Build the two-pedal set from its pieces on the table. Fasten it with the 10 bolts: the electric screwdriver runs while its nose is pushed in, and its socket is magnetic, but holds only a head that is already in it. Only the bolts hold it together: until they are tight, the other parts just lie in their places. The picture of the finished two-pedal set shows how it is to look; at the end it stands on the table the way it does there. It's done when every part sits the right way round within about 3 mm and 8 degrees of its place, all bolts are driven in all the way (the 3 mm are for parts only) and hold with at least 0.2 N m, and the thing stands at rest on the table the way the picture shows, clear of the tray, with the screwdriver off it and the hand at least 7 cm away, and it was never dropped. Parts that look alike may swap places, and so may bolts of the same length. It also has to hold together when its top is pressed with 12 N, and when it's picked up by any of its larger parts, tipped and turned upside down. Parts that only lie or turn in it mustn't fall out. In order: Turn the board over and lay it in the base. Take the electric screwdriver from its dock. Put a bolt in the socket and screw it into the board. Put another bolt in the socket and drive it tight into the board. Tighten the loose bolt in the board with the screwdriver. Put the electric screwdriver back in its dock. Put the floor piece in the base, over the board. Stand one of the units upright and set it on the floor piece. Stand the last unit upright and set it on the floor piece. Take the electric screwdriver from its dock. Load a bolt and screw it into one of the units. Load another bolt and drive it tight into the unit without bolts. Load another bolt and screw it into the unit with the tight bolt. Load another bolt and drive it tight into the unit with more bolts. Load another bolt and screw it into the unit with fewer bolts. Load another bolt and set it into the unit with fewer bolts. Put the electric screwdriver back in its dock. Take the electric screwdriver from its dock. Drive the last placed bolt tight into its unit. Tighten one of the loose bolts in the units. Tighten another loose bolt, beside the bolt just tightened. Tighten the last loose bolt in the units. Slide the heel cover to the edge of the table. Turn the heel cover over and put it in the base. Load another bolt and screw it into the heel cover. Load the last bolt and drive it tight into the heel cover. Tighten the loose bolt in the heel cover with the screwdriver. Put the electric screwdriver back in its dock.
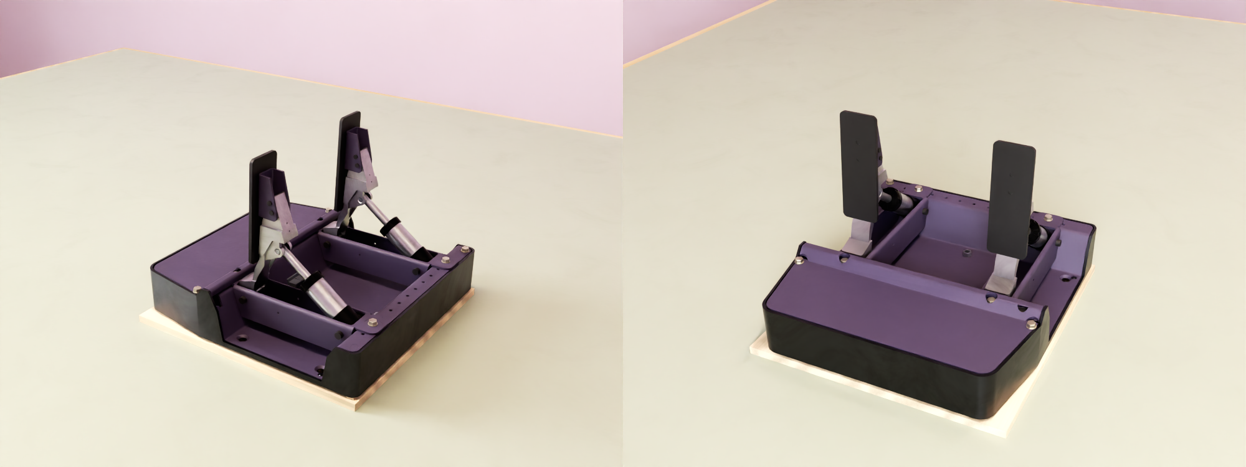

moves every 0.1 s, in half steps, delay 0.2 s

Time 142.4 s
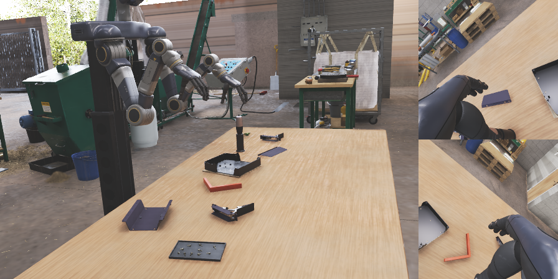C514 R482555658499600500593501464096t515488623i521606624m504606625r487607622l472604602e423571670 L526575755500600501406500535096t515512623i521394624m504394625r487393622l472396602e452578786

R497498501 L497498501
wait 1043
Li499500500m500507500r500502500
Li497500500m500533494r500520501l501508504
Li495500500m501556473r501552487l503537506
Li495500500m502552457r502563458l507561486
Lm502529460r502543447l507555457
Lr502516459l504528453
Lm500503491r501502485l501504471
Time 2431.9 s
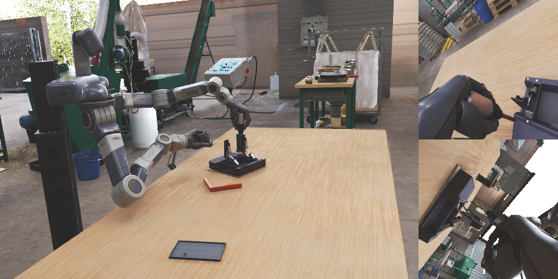C514 R500608670599510497503500600000t518541605i519553607m507544568r490542561l478541554e423621575 L533602723501600502400501494022t515474624i524437625m507437625r490457556l479458551e435566752

hold
hold
hold
hold
hold
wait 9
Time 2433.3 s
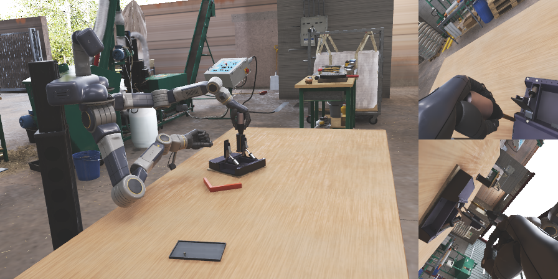C514 R500608670599510497503500600000t518541605i519553607m507544568r490542561l478541554e423621575 L533602723501600502400501494022t515474624i524437625m507437625r490457556l479458551e435566752

Lm499511495
hold
hold
hold
hold
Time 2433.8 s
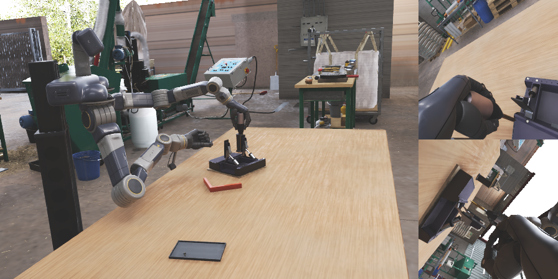C514 R500608670599510497503500600000t518541605i519553607m507544568r490542561l478541554e423621575 L533602723501600502400501494022t515474624i524437625m506437625r490457556l479458551e435566752

hold
Lt502480494
hold
L499500502
L501504504
L499508502
L498506499e501498498
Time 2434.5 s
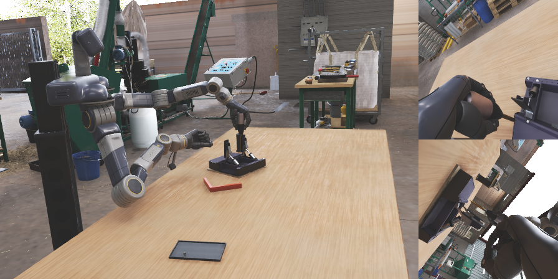C514 R500608670599510497503500600000t518541605i519553607m507544568r490542561l478541554e423621575 L533603723501600502400501494022t515474624i524437625m506437625r490457556l479458551e435567752

L496504499
L496502501
L496504499
L498502499
L498502499
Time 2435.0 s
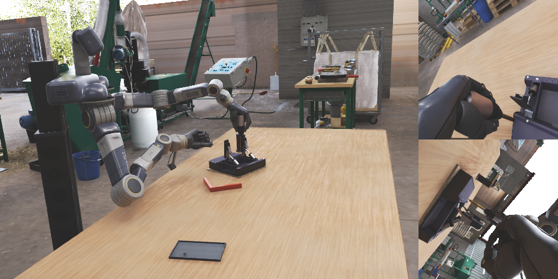C514 R500608670599510497503500600000t518541605i519553607m507544568r490542561l478541554e423621575 L533605723501600502400501494022t515474624i524437625m506437625r490457556l479458551e435567752

L497504501
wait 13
Lt502479494
hold
hold
hold
L498502499
hold
L499500497
L499500497
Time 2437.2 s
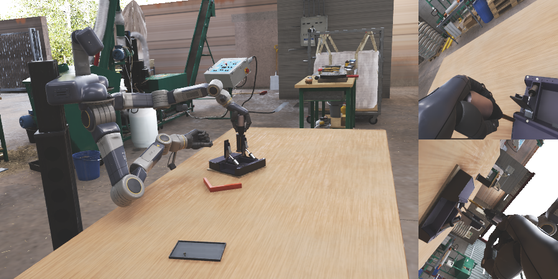C514 R500608670599510497503500600000t518541605i519553607m507544568r490542561l478541554e423621575 L533605723501600502400501494022t514474624i524437625m506437625r490457556l479458551e435567752

L499500497
L499500497
hold
L499500497
L499500496
hold
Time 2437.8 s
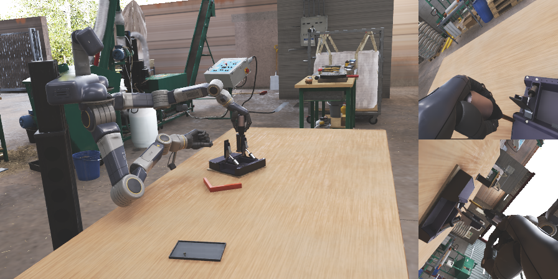C514 R500608670599510497503500600000t518541605i519553607m507544568r490542561l478541554e423621575 L533605723500600502400500494022t514474624i524437625m506437625r490457556l479458551e435567751

hold
L498494499
R496498499
hold
L497496501
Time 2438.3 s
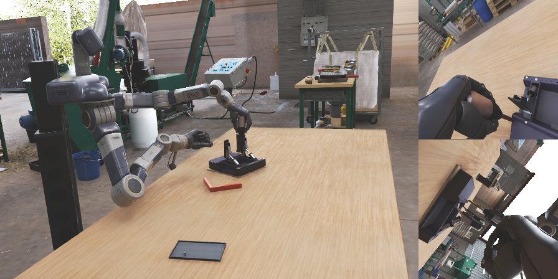C514 R500608670599510497503500600000t518541605i519553607m507544568r490542561l478541554e423621575 L533606722500600502400500494022t514474624i524437625m506437625r490457556l479458551e435567751

hold
hold
hold
Lt503479494
hold
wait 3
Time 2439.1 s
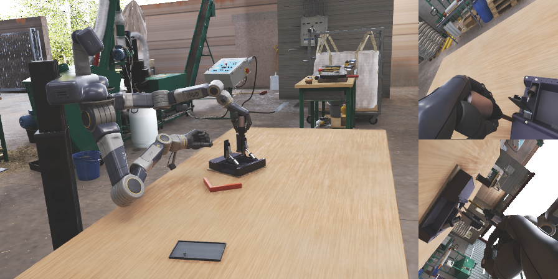C514 R500608670599510497503500600000t518541605i519553607m507544568r490542561l478541554e423621575 L533606723500600502400500494022t514474624i524437625m506437625r490457556l479458551e435567751

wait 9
Li498511497
hold
L496500499
L496502499t503479494
hold
L496500501
L496502501
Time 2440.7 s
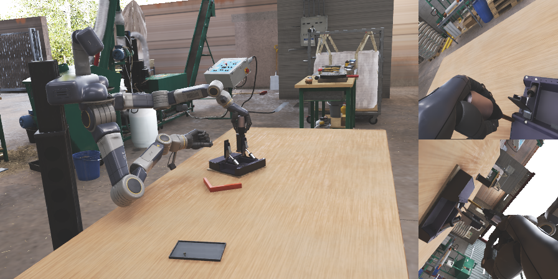C514 R500608670599510497503500600000t518541605i519553607m507544568r490542561l478541554e423621575 L533606722501600502400501494022t514474624i524437626m506437625r490457556l479458551e435568751

L496502501
L496502501m500510495
L496504501
Lt503479494
L498504499
